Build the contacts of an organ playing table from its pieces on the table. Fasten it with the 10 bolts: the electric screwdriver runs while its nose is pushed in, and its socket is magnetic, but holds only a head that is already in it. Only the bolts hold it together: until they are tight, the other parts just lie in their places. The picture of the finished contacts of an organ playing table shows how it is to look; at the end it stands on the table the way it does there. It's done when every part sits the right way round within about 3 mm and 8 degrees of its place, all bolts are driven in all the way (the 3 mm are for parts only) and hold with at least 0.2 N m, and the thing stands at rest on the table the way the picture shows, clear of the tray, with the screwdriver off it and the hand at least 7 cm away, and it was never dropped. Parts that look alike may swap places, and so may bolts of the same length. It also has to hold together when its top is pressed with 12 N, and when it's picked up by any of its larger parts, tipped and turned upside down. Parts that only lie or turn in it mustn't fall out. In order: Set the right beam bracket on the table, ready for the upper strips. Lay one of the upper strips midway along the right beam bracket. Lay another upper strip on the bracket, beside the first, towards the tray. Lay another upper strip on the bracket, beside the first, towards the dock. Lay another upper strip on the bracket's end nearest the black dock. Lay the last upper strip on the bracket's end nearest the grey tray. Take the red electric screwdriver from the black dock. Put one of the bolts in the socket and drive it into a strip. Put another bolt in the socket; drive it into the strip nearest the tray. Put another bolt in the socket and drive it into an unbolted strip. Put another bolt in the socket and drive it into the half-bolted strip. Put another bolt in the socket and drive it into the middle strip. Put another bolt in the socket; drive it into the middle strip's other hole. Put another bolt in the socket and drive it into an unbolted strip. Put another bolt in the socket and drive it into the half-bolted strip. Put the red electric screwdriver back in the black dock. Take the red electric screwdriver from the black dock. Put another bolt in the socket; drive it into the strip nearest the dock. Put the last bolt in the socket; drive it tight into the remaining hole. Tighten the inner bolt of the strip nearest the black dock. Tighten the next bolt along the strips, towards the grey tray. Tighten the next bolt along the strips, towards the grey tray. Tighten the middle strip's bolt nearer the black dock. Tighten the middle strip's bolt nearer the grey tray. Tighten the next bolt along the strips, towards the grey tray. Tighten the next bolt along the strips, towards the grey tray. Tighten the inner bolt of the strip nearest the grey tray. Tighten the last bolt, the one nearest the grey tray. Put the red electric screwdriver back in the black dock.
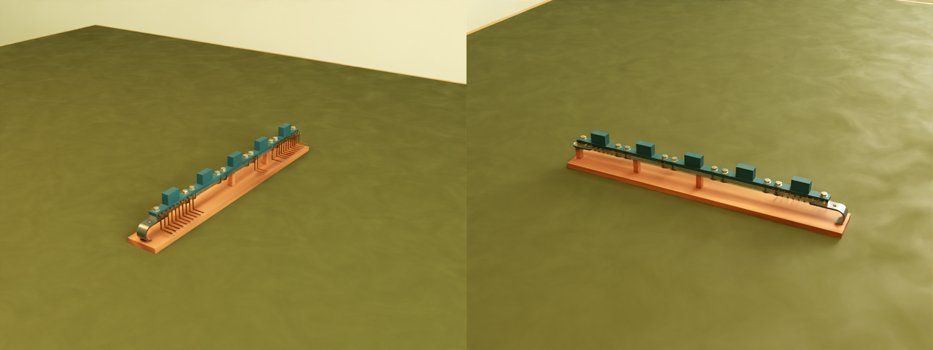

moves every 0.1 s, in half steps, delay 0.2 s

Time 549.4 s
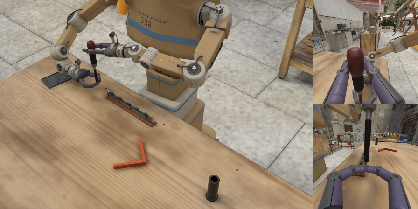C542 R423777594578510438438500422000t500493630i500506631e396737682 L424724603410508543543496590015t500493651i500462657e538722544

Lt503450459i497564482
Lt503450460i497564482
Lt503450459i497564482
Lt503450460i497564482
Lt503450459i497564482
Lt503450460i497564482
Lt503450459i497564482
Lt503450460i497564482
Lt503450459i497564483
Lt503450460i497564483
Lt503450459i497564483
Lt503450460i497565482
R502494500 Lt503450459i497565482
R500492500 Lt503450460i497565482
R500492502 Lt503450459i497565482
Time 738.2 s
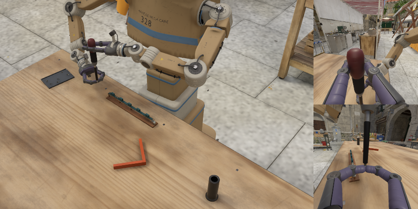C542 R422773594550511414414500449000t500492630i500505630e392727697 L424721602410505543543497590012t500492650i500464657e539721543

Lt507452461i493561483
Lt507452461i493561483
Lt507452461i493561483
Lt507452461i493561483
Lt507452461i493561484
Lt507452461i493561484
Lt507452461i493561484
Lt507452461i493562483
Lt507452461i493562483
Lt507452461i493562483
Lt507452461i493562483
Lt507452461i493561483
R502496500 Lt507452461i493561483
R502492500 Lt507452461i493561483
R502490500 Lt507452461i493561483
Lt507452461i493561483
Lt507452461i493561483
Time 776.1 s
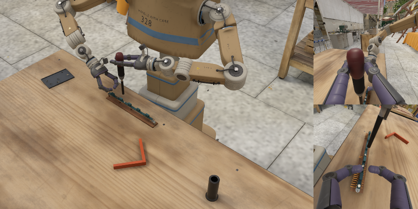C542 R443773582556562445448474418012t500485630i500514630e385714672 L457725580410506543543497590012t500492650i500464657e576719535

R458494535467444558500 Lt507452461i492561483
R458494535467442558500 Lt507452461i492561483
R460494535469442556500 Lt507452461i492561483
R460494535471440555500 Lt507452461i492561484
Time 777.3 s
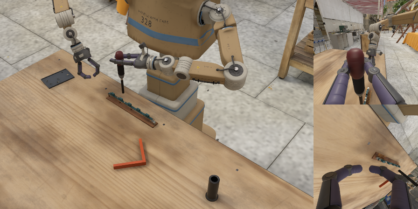C542 R422769606537584459590457492014t500484630i500515630e381693681 L457723580410506543543497590012t500492650i500464657e576718535

R462494535488424539500 Lt507452461i492561483
R458494535490418539500 Lt507452461i492561483
R458498535491418537500 Lt507452461i492561483
R460494535493418534500 Lt507452461i492561483
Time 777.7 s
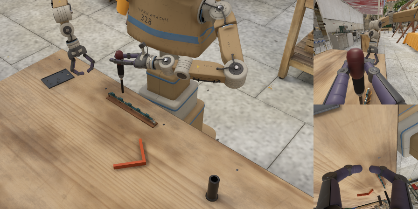C542 R414770616531590469588486546014t500484630i500515630e381687682 L457723580410506543543497590012t500492650i500464657e576717535

R460494535496420531500 Lt507452461i492561483
R460492535498418531500 Lt507452461i492561483
R460494533500416529500e504478489 Lt507452461i492561484
R460494533503418526500 Lt507452461i492561484
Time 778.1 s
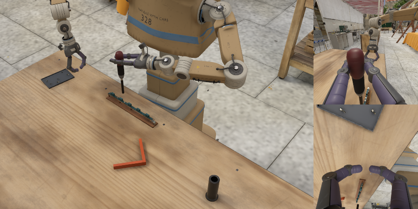C542 R403771625524595481548506588014t500484630i500515630e381684683 L456723580410506543543497590012t500492650i500464657e576717535

R460492533505418523500 Lt507452461i492561484
R460492535507416521500 Lt507452461i492562483
R465502536508426519500 Lt507452461i492562483
R470510531509440514500 Lt507452461i492562483
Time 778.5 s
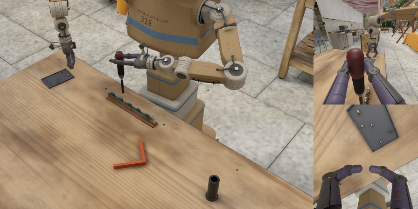C542 R392770633514599494488508599014t500484630i500515630e382681682 L456723580410506543543497590013t500492650i500462657e576718535

R476522523506460509500 Lt507452461i492562483
R483532516503480505500 Lt507452461i492561483
R486540513 Lt507452461i492561483
R490542512e496534499 Lt507452461i492561483
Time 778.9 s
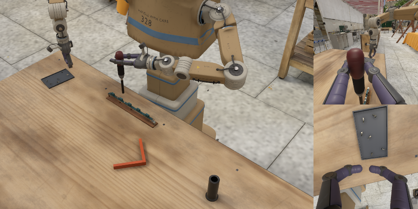C542 R384774639506600503452501588014t500484630i500515630e382681682 L457723580410506543543497590012t500492650i500464657e576718535

R490542512500500500500 Lt507452461i492561483
R490540510e498534500 Lt507452461i492561483
R493532508 Lt507452461i492561483
R495518505 Lt507452461i492561483
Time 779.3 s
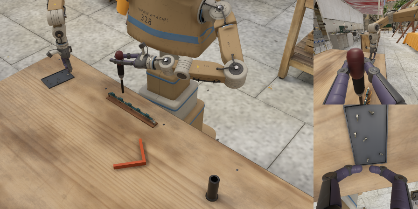C542 R381783641506600504451500587014t500484630i500515630e381686682 L456723580410506543543497590012t500492650i500464657e576717535

R498506502 Lt507452461i492561483
Lt507452461i492561484
Lt507452461i492561484
Lt507452461i492561484
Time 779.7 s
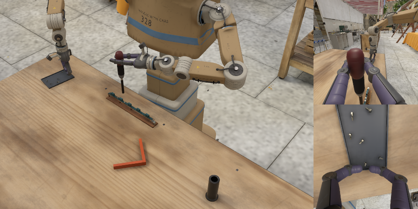C542 R380787642506600503451500587014t500484630i500515630e381690683 L456723580410506543543497590012t500492650i500464657e576718535

Lt507452461i492562483
Lt507452461i492562483
Lt507452461i492562483
Lt507452461i492562483
Lt507452461i492561483
Lt507452461i492561483
Lt507452461i492561483
Lt507452461i492561483
Lt507452461i492561483
R502498502 Lt507452461i492561483
Lt507452461i492561483
Lt507452461i492561484
Lt507452461i492561484
Lt507452461i492561484
Lt507452461i492562483
Lt507452461i492562483
Lt507452461i492562483
R504500501 Lt507452461i492562483
R504502501 Lt507452461i492561483
R506504501 Lt507452461i492561483
R506506499 Lt507452461i492561483
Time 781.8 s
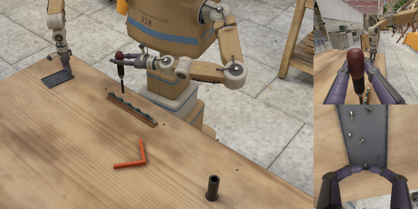C542 R380788642505600503451500587014t500484630i500515630e381690683 L456723580410506543543497590012t500492650i500464657e576718535

R504506499 Lt507452461i492561483
R502506502 Lt507452461i492561483
R502506502 Lt507452461i492561483
R502506502 Lt507452461i492561483
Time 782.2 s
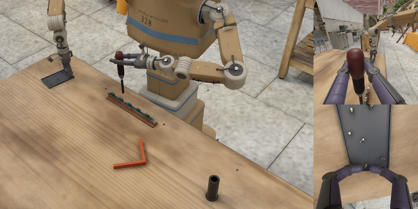C542 R380789642505600503451500587014t500484630i500515630e381691682 L456723580410506543543497590012t500492650i500464657e576718535

R502504502 Lt507452461i492561483
R502504500 Lt507452461i492561484
R502496502 Lt507452461i492561484
Lt507452461i492561484
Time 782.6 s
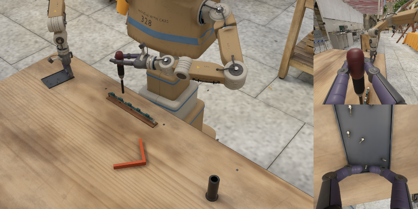C542 R381791642505600503451500587014t500485630i500515630e381692682 L456723580410506543543497590012t500492650i500464657e576718535

Ri500500501 Lt507452461i492562483
Lt507452461i492562483
Lt507452461i492562483
Lt507452461i492562483
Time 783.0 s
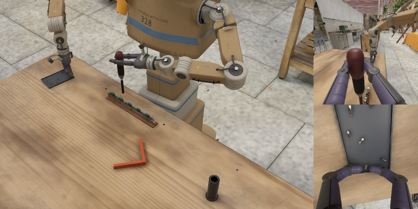C542 R381791642505600503451500587014t500484630i500515631e381692682 L456723580410506543543497590012t500492650i500463657e576718535

Rt500505500i500495500 Lt507452461i492561483
Lt507452461i492561483
Ri500495500 Lt507452461i492561483
Rt500503500i500495500 Lt507452461i492561483
Rt500503500i500495500 Lt507452461i492561483
R502492500t500503500i500495500 Lt507452461i492561483
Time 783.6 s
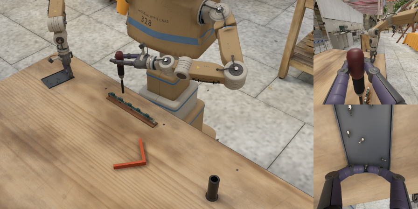C542 R381791642505600503451500587005t500489630i500511631e381692682 L456723580410506543543497590012t500492650i500464657e576718535

Rt500504500 Lt507452461i492561483
R502500500t500502500i500499500 Lt507452461i492561484
R502502502t500501499i500496498 Lt507452461i492561484
Rt500502497i500494496 Lt507452461i492561484
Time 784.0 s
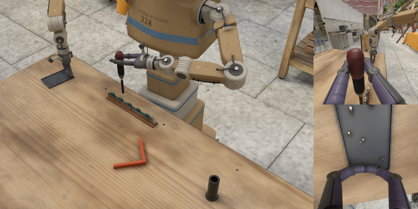C542 R380790642505600503451500587000t500492630i500506631e381692682 L456723580410506543543497590012t500492650i500464657e576718535

Rt500502498 Lt507452461i492562483
Rt500503498 Lt507452461i492562483
Lt507452461i492562483
Lt507452461i492562483
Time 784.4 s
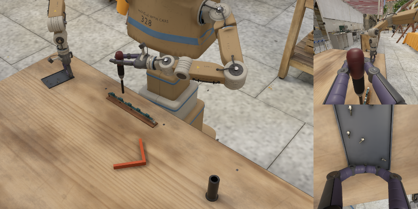C542 R380791642505600503451500587000t500492630i500506631e381692682 L456723580410506543543497590013t500492650i500462657e576718535

Lt507452461i492561483
Lt507452461i492561483
Lt507452461i492561483
Lt507452461i492561483
Lt507452461i492561483
Lt507452461i492561483
Lt507452461i492561483
Lt507452461i492561483
Lt507452461i492561484
Lt507452461i492561484
Lt507452461i492561484
Lt507452461i492562483
Lt507452461i492562483
Lt508452461i492562483
Lt507452461i492562483
Lt508452461i492561483
Lt507452461i492561483
Lt508452461i492561483
Lt508452461i492561483
Lt508452461i492561483
Lt508452461i492561483
Lt508452461i492561483
Lt508452461i492561484
Lt508452461i492561484
Lt508452461i492561484
R502494502 Lt508452461i492562483
R502488502 Lt508452461i492562483
R504480499496506501500 Lt508452461i492562483
R507474496494518499500 Lt508452461i492562483
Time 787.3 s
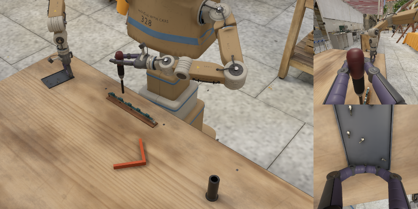C542 R380791642505600503451500587000t500492630i500506630e381692682 L456723580410506543543497590013t500492650i500462657e576718535

R514476491489538496500 Lt508452461i492561483
R520482488484560491500 Lt508452461i492561483
R525486484479576486500 Lt508452461i492561483
R527488484478580484500i500495498 Lt508452461i492561483
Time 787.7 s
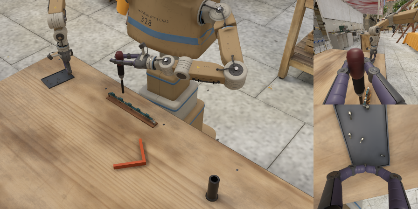C542 R382787641506600498463504593000t500492630i500505630e381691686 L456723580410506543543497590012t500492650i500464657e576718535

R529490482479582480500 Lt508452461i492561483
R527492482480580476500 Lt508452461i492561483
R524490480480578472500 Lt508452461i492561483
R525490482481578469500 Lt508452461i492561483
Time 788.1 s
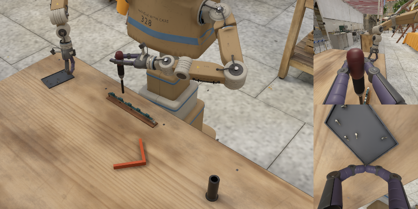C542 R390786637511597478520519596000t500492630i500505631e382693695 L456723580410506543543497590012t500492650i500464657e576718535

R527490482482578465500 Lt508452461i492561484
R527490484481576461500 Lt508452461i492561484
R527490482483576457500 Lt508452461i492561484
R529490482484576454500 Lt508452461i492562483
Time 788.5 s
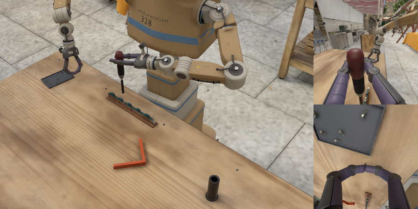C542 R397784631513590459572520567000t500492630i500505631e384695703 L456723580410506543543497590012t500492650i500464657e576718535

R527490482484572452500 Lt508452461i492562483
R529490484485570448500 Lt508452461i492562483
R527492484486566444500 Lt508452461i492562483
R527492482486564442500 Lt508452461i492561483
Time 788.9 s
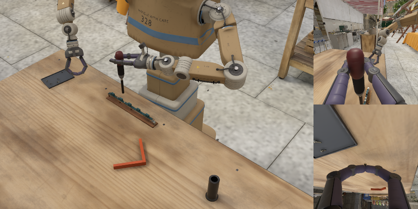C542 R402781624513580441598497518000t500492630i500505631e386697709 L456723580410506543543497590012t500492650i500463657e576718535

R525492482488560441500 Lt508452461i492561483
R527492482489558437500 Lt508452461i492561483
R527492482488554435500e498508492 Lt508452461i492561483
R527492482490552435500 Lt508452461i492561483
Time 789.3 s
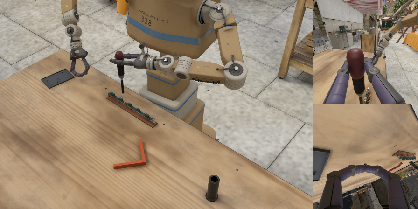C542 R406778619513568428586456474000t500492630i500505631e388699712 L456723580410506543543497590012t500492650i500464657e576718535

R527492482491552430500 Lt508452461i492561483
R531494481490548426500 Lt508452461i492561483
R529492482490544424500 Lt508452461i492561483
R527492482490542422500e495530475 Lt508452461i492561484
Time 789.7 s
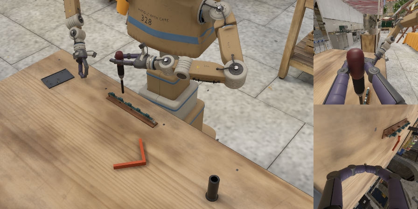C542 R409776614513557419541422452000t500492630i500505631e388701711 L456724580410506543543497590012t500492650i500464657e576717535

R527492482492538422500 Lt508452461i492561484
R526492480492534422500 Lt508452461i492561484
R529492482493530420500 L495496505t508452461i492562483
R527492482493526420500 L484496514t508452461i492562483
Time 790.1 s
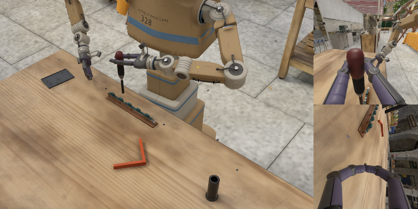C542 R412775610515543411478414454000t500492630i500505631e387707706 L456724580410506543543497590013t500492650i500463657e576718535

R526492480493522418500 L463496528t508452461i492562483
R526492480492518416500e510552469 L442496543t508452461i492562483
R526494480494516415500 L424496555t508452461i492561483
R528494478495512417500 L417496561t508452461i492561483
